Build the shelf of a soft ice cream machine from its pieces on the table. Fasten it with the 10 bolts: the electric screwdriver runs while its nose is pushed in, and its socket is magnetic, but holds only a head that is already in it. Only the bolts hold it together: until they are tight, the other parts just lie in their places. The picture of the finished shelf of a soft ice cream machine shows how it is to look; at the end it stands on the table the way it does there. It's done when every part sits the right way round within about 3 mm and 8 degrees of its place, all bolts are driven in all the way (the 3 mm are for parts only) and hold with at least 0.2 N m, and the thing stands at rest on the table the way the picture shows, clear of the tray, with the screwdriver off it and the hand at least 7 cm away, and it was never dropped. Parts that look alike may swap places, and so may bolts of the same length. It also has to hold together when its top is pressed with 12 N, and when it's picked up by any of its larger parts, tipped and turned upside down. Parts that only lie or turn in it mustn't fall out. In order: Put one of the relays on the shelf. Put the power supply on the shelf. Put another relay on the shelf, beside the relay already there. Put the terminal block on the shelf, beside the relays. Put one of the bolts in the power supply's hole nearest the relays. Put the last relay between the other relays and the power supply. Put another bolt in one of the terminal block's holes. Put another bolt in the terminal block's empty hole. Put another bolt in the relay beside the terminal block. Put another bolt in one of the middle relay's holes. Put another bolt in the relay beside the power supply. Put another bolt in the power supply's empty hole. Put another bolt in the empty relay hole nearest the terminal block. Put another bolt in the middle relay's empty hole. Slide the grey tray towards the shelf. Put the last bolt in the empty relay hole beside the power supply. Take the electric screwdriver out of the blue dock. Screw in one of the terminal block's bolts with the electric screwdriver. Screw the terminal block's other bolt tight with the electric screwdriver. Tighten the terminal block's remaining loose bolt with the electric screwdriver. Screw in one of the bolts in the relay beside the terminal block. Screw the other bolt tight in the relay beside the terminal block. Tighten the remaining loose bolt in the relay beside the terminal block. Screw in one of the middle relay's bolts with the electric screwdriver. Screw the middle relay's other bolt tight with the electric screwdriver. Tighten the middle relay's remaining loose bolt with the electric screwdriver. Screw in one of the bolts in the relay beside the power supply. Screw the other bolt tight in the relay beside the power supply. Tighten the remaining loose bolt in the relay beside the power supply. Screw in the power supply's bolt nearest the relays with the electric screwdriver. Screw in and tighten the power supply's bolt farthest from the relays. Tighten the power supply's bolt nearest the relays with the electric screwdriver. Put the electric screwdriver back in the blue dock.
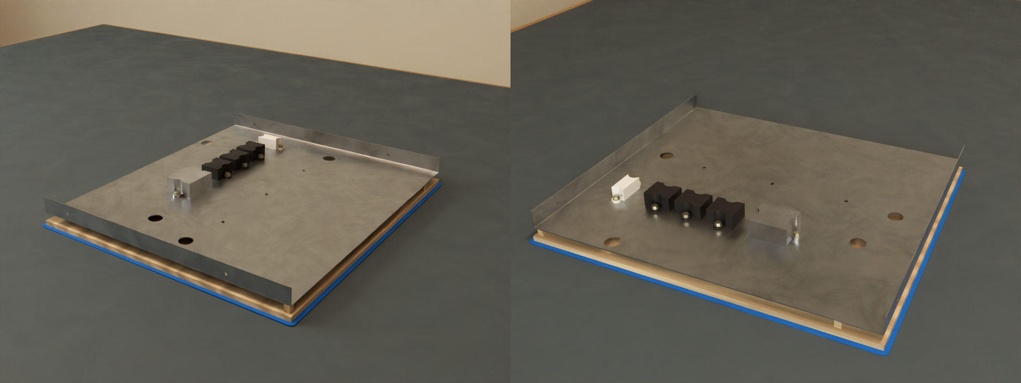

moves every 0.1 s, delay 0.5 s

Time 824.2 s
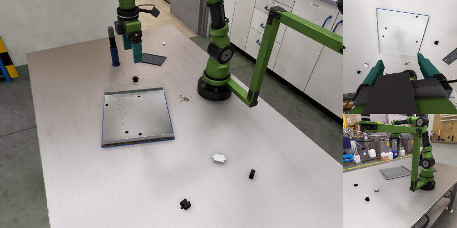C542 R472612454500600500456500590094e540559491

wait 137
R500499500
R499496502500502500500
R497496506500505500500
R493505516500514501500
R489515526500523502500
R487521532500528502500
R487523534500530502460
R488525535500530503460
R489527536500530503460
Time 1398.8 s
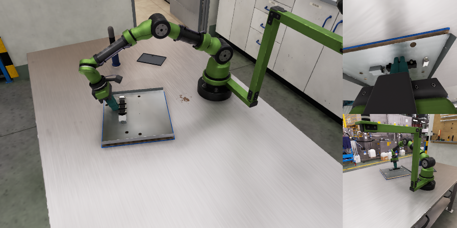C542 R446683463533594505485500599005e495597481

hold
hold
hold
hold
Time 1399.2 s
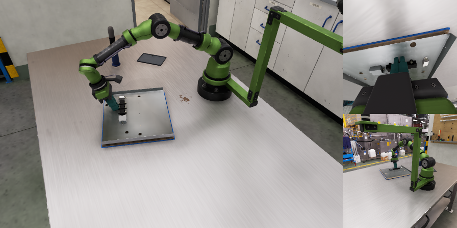C542 R446683463533594505485500599005e495597481

hold
hold
hold
hold
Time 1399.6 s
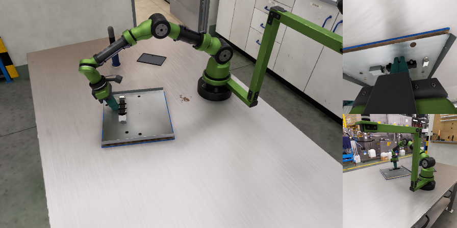C542 R446683463533594505485500599005e495597481

hold
hold
hold
hold
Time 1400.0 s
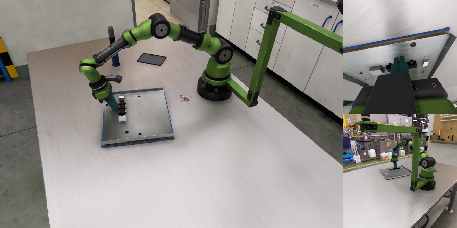C542 R446683463533594505485500599005e495597481

R500500500500500500514
R500500500500500500507
hold
hold
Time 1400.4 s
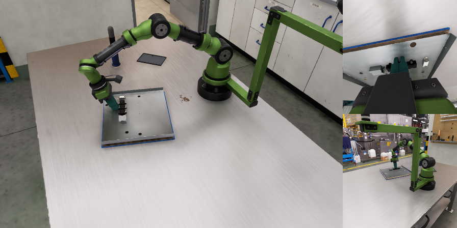C542 R446683463533594505485500599005e495597481

hold
hold
R500498500
R500493501
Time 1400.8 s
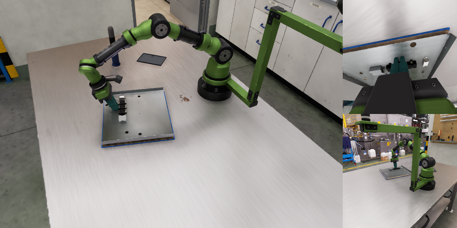C542 R446683463533594505485500599006e495597481

R501487505500501501500
R505483518500503502500
R508482531500504503500
R510483539499505503500
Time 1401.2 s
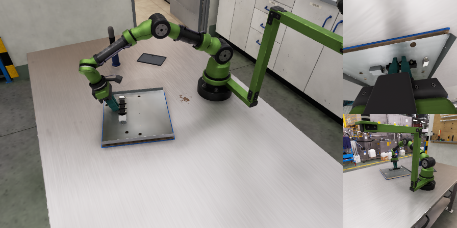C542 R446683463533594505485500599012e495597481

R512485543499506504500
R513488545500506504500
R513490546500506504500
R513493546500506504500
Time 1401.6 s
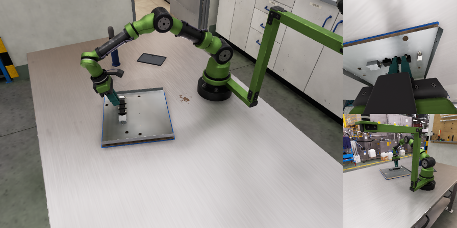C542 R447677468531595504488500599012e497592483

R513495546500507504500
R513496546501507504500
R512497547501506504500
R511499547500506504500
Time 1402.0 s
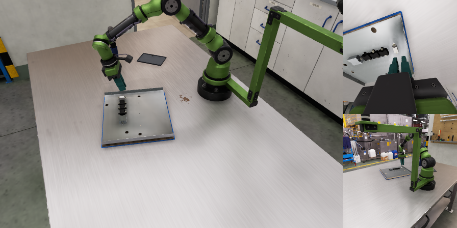C542 R453671486525597501496500600012e505579492

R511501547500506504500
R511503547501506504500
R511504548501507504500
R512505547501507504500
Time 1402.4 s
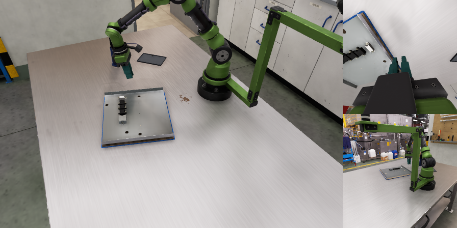C542 R458669504520598499505500600012e513572500

R513507546501506504500
R514510546501506504500
R514513546502506504500
R513515545502506504500
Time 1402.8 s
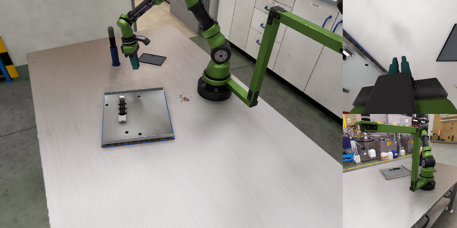C542 R464670527513599498516500599012e517569507

R511517541501506504500
R509517532501504503500
R506516522501503502500
R503516511
